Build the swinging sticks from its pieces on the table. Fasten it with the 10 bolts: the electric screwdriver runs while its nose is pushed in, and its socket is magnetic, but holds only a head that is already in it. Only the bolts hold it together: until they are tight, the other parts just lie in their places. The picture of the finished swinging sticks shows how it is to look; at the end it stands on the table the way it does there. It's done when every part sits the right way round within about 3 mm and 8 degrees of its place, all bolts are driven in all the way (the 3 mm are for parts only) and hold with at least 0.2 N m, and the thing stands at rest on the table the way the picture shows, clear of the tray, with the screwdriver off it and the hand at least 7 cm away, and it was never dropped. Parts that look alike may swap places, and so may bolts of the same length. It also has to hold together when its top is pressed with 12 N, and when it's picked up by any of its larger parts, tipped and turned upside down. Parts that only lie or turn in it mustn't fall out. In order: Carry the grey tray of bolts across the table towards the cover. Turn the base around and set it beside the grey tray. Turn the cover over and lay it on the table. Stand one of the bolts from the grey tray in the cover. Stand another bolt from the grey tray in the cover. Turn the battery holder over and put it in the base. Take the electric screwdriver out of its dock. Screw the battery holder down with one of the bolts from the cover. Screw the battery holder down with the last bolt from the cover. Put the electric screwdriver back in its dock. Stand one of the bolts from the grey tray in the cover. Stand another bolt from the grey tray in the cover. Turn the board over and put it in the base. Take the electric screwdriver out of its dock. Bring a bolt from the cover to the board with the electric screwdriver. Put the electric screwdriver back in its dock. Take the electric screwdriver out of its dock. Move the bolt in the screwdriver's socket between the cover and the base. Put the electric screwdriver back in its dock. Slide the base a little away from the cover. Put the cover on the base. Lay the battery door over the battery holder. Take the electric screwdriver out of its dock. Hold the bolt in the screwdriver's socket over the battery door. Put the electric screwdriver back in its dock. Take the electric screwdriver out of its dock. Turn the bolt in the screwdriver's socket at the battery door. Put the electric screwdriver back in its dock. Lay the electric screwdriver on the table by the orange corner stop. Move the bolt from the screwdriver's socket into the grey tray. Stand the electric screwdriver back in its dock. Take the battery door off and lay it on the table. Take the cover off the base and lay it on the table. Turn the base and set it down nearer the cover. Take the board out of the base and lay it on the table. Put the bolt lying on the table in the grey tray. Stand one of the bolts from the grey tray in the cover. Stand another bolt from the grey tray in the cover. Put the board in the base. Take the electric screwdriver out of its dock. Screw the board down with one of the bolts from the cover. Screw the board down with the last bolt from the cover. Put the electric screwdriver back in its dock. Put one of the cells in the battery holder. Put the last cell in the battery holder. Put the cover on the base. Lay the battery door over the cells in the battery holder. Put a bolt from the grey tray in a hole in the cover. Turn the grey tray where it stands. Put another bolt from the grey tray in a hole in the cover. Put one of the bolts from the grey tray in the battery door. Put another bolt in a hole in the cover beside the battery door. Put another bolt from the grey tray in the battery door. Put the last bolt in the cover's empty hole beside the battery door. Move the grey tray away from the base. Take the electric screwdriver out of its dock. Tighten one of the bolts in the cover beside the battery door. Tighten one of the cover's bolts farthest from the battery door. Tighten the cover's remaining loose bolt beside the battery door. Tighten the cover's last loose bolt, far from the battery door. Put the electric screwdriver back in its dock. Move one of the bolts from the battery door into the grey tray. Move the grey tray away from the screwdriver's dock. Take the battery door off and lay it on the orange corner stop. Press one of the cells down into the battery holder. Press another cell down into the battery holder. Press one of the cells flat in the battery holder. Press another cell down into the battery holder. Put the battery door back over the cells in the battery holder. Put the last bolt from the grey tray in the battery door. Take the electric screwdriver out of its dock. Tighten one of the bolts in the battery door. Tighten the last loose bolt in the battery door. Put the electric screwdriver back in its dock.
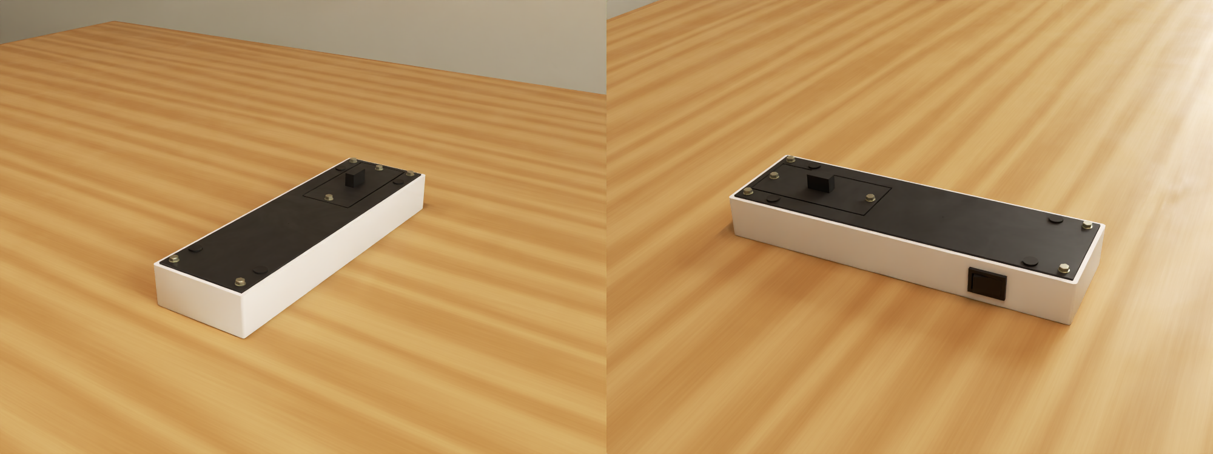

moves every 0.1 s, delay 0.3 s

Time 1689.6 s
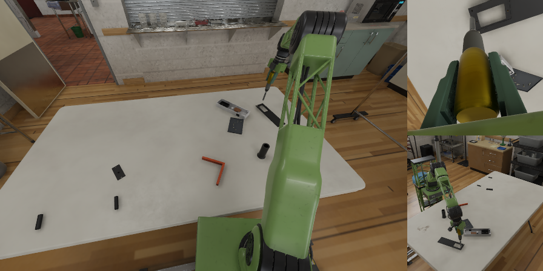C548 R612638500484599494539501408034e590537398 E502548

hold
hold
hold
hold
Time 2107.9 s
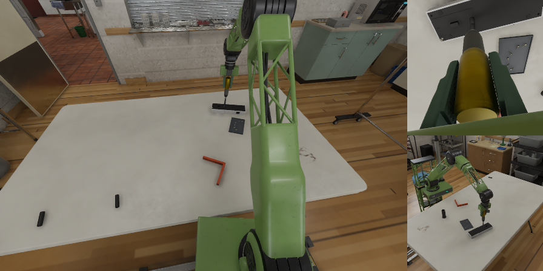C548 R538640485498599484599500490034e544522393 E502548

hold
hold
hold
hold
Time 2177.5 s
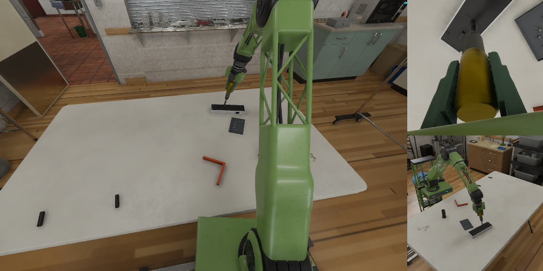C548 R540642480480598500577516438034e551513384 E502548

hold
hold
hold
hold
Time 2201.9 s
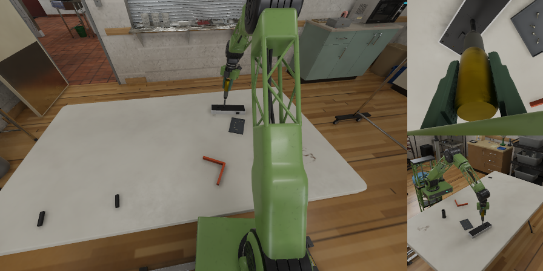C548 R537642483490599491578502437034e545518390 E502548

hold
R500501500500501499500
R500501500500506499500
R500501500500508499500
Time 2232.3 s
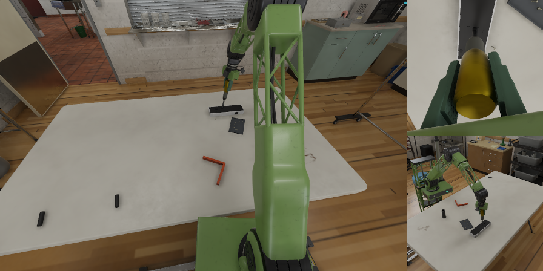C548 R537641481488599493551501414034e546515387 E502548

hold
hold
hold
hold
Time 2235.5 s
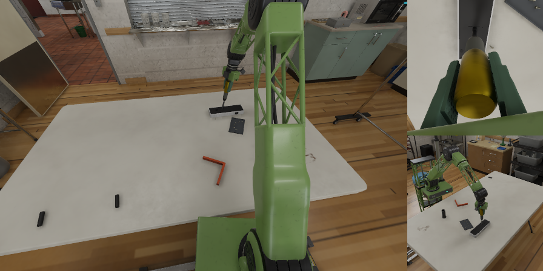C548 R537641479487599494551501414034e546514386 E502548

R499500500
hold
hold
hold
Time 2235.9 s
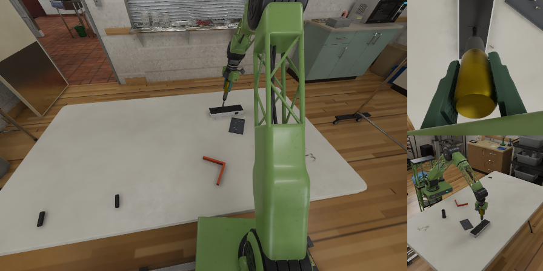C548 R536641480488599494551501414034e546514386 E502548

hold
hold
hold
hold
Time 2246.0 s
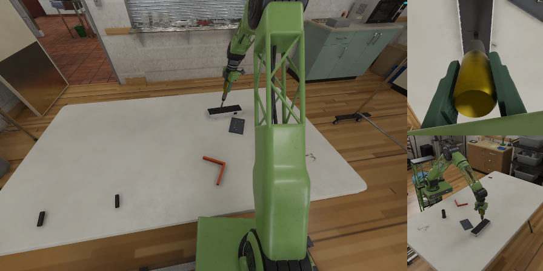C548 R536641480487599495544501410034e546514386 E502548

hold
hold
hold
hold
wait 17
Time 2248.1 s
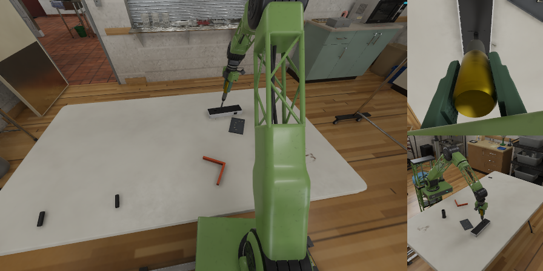C548 R536641480487599495544501410034e546514386 E502548

hold
hold
hold
hold
hold
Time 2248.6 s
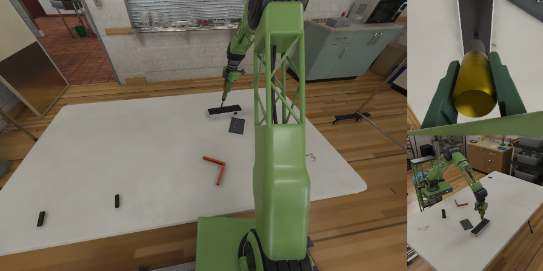C548 R536642480487599495544501410034e546514386 E502548

hold
hold
hold
hold
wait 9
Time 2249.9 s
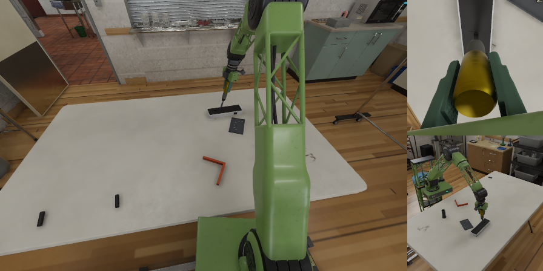C548 R536642480487599495544501410034e546514386 E502548

hold
hold
hold
hold
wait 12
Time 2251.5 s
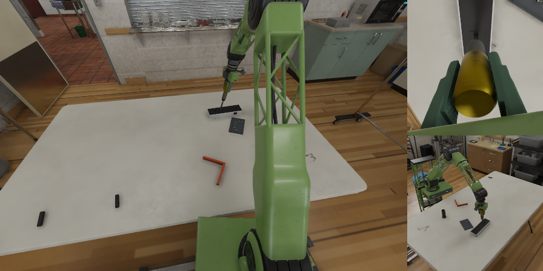C548 R536642480487599495544501410034e546514386 E502548

hold
hold
hold
R500499500
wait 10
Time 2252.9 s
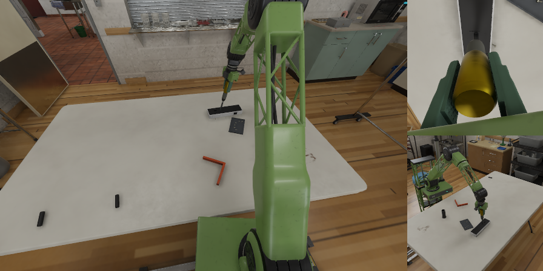C548 R536641480487599495544501410034e546514386 E502548

hold
hold
hold
hold
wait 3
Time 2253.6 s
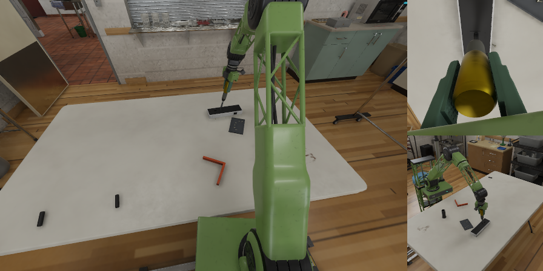C548 R536642480487599495544501410034e546514386 E502548

hold
hold
hold
hold
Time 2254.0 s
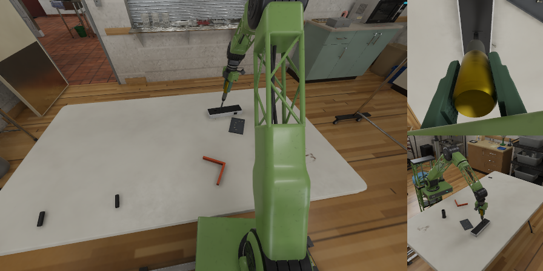C548 R536641480487599495544501410033e546514386 E502548

hold
hold
hold
hold
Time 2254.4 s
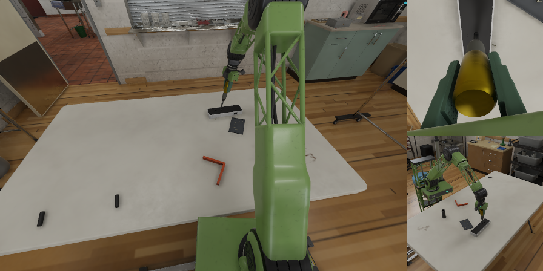C548 R536641480487599495544501410034e546514386 E502548

hold
hold
hold
hold
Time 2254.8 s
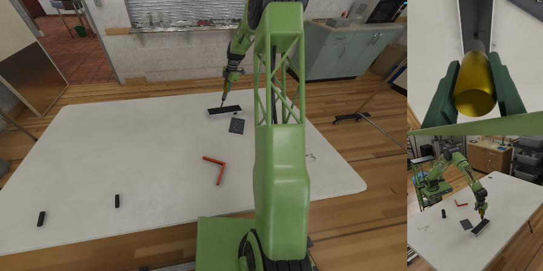C548 R536641480487599495544501410034e546514386 E502548

hold
hold
hold
hold
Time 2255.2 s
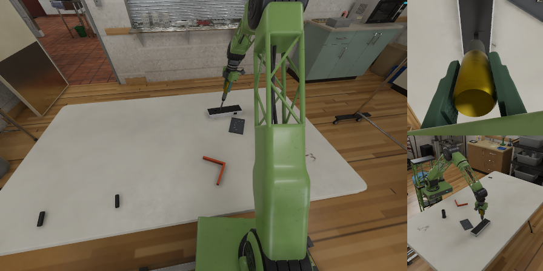C548 R536641479487599494544501410034e546514386 E502548

hold
hold
hold
hold
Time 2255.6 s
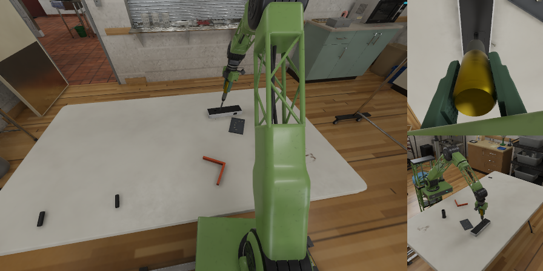C548 R536641479486599494544501410034e546514386 E502548

hold
hold
hold
hold
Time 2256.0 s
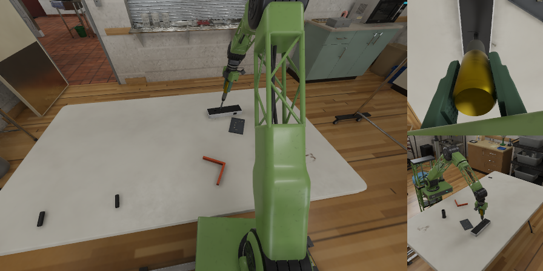C548 R536641480487599494544501410034e546514386 E502548

hold
hold
hold
hold
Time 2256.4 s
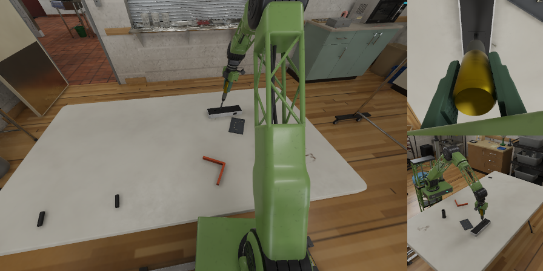C548 R536641480487599495544501410034e546514386 E502548

hold
hold
hold
hold
R500500500
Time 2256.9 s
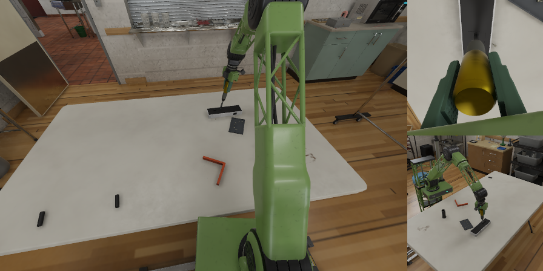C548 R536641480486599495544501410034e546514386 E502548

hold
hold
hold
hold
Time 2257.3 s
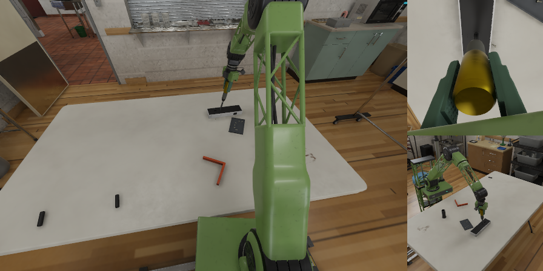C548 R536641480487599495545501410034e546514386 E502548

hold
hold
hold
hold
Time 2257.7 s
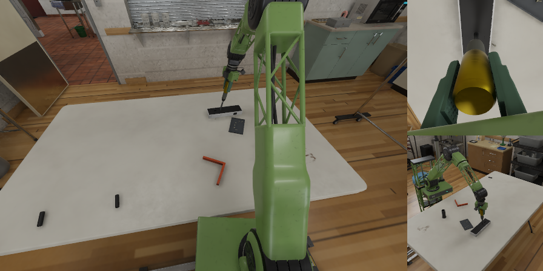C548 R536641479487599494544501410034e546514386 E502548

hold
hold
hold
hold
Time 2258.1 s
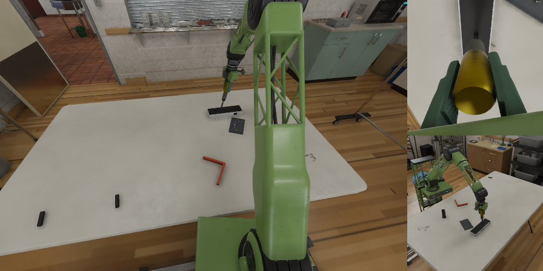C548 R536641479487599493545500411034e546514386 E502548

hold
hold
hold
hold
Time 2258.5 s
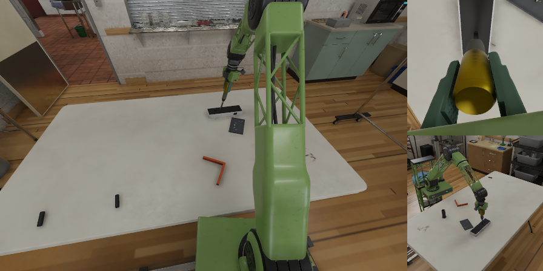C548 R536641479486599494544501410033e546514386 E502548

hold
hold
hold
hold
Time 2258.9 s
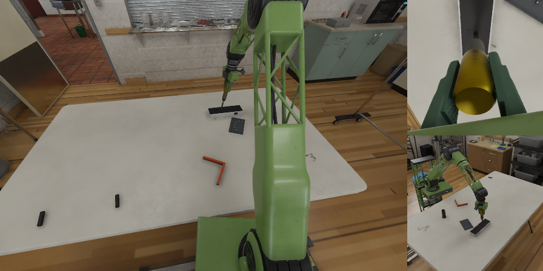C548 R536641480488599495544501410034e545514386 E502548

hold
hold
hold
hold
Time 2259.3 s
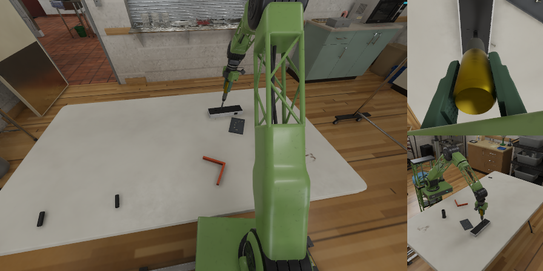C548 R536641479487599494545500410033e546514386 E502548

hold
hold
hold
hold
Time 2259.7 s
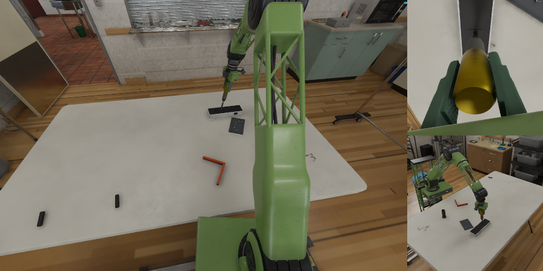C548 R536641479486599494545501410034e546514386 E502548

hold
hold
hold
hold
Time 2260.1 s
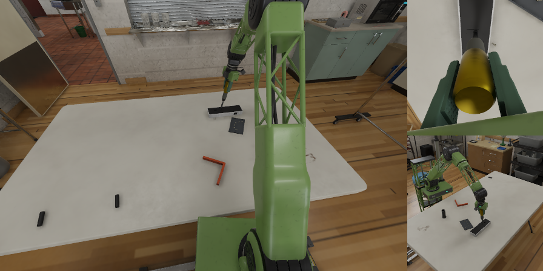C548 R536641480486599494544501410034e546514386 E502548

hold
hold
hold
hold
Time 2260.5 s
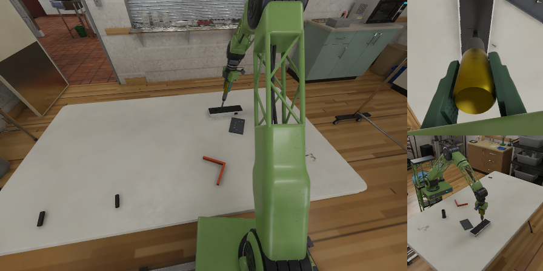C548 R536641480487599495544501410034e546514386 E502548

hold
hold
hold
hold
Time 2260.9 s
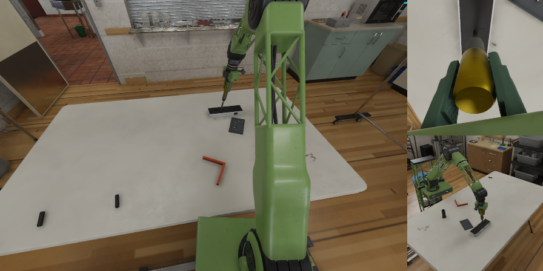C548 R536641480486599494544501410034e546514386 E502548

hold
hold
hold
hold
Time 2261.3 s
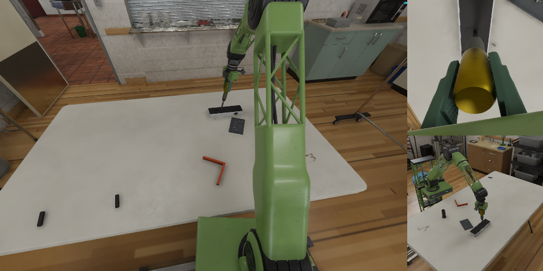C548 R536641480487599495544501410034e546514386 E502548

hold
hold
hold
R500503500
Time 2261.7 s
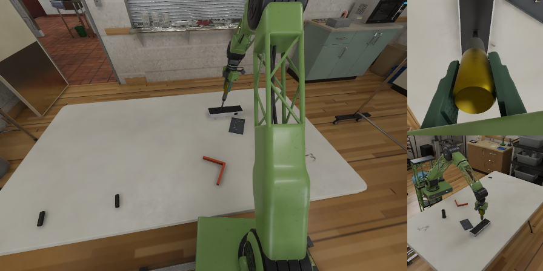C548 R536641479488599494545500410034e546514386 E502548

hold
R500501500
hold
hold
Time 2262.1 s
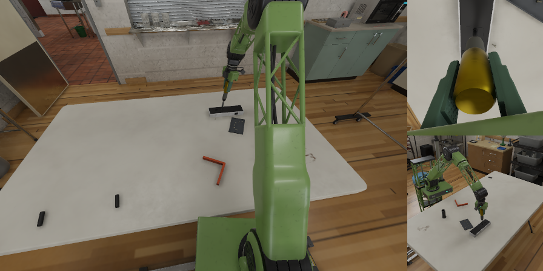C548 R536641480487599495544501410034e546514386 E502548

R501502500
hold
hold
hold
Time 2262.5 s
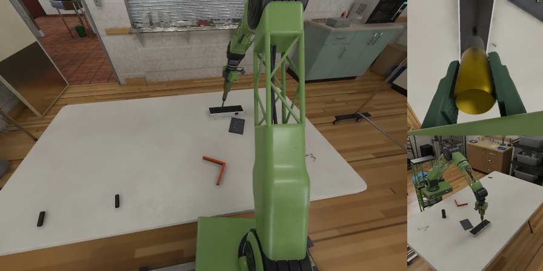C548 R536641480487599495544501410034e546514386 E502548

hold
hold
hold
R500501499
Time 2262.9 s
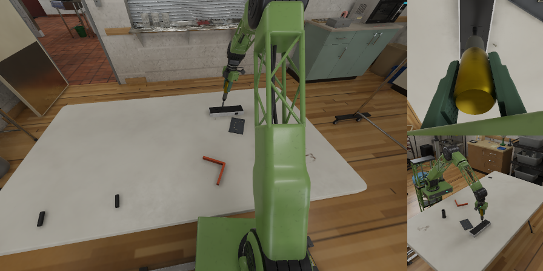C548 R536641480487599495544502410034e546514386 E502548

hold
hold
hold
hold
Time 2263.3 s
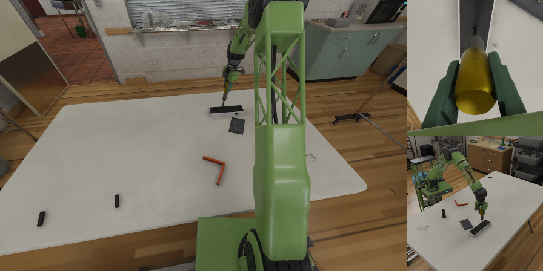C548 R536641480486599495544502410034e546514386 E502548

hold
hold
hold
hold
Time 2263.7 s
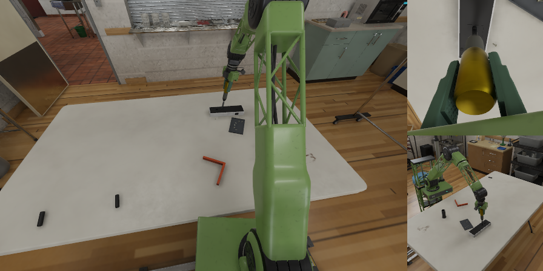C548 R536641480487599495544502410034e546514386 E502548

hold
hold
hold
hold
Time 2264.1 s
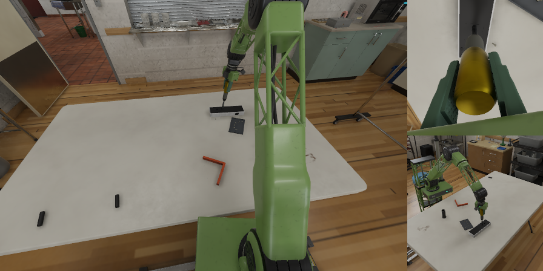C548 R536641480486599495544501410034e546514386 E502548

hold
hold
hold
hold
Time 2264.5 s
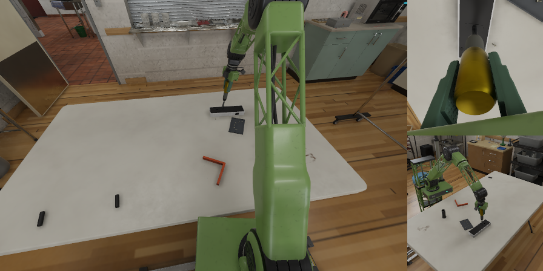C548 R536641480487599495544501410034e546514386 E502548

hold
hold
R500503500
R500502500
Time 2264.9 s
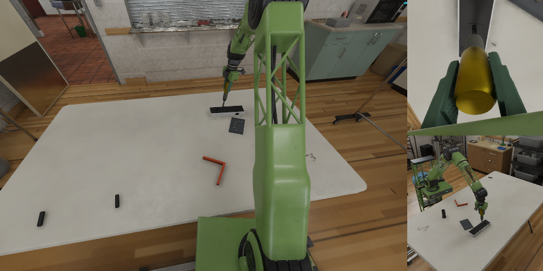C548 R536641480486599494544501410034e546514386 E502548

hold
hold
hold
hold
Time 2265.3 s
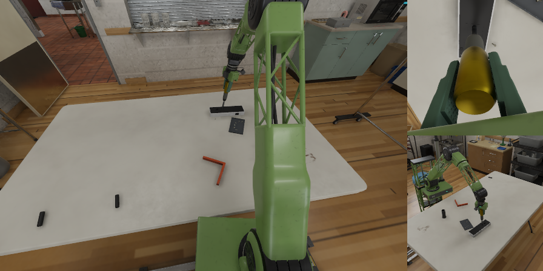C548 R536641480487599495544501410034e546514386 E502548

hold
R500503500
R501502501
hold
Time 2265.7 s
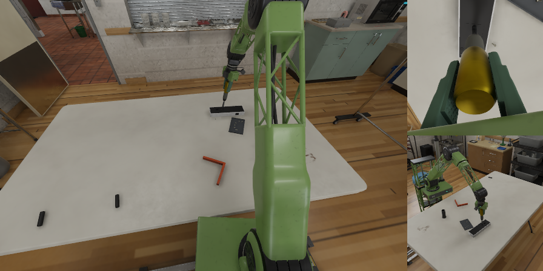C548 R536641480487599495544501410034e546514386 E502548

hold
R500503499
R500503499
R500502500
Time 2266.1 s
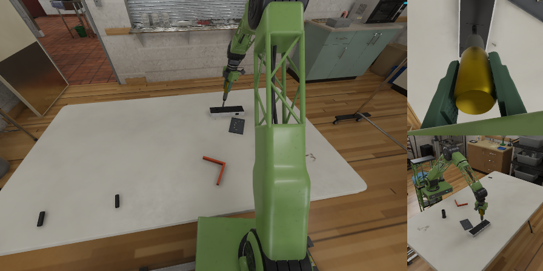C548 R536641480487599495544501410034e546514386 E502548

R500504503497501499500
R500505507496501499500
R499505508493500499500
R498504511493500499500
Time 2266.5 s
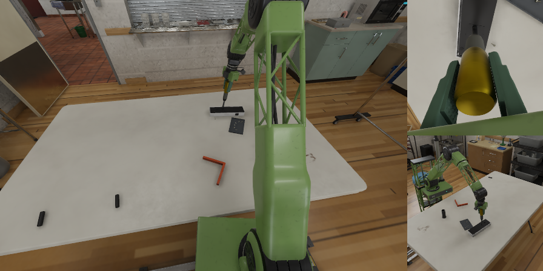C548 R536641479487599494545501411034e546514386 E502548

R494503509494501499500
R493505509496500498500
R490504508496500495500
R489504508496500492500
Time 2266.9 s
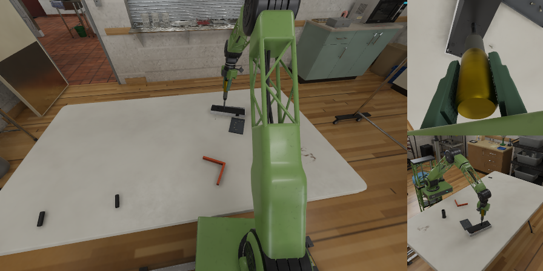C548 R536641482492598484546489412034e544520392 E502548

R488504505497500490500
R488505500498500489500
R489507498500499489500
R489502497502499489500
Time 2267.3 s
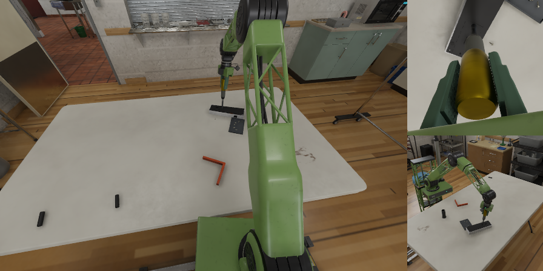C548 R532641486496598478546482413034e540526397 E502548

R490501495503499490500
R490502494504500491500
R491502494506500492500
R491504493508500492500
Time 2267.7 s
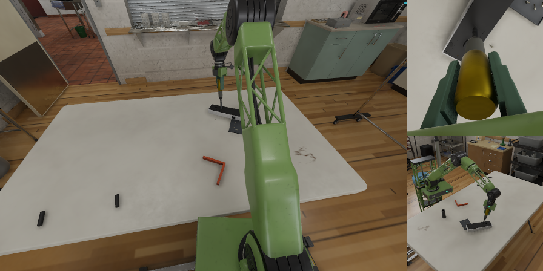C548 R527642486510597479544476413034e532527396 E502548

R491504492508500493500
R492506491508500495500
R493503490508500497500
R495503490509500497500
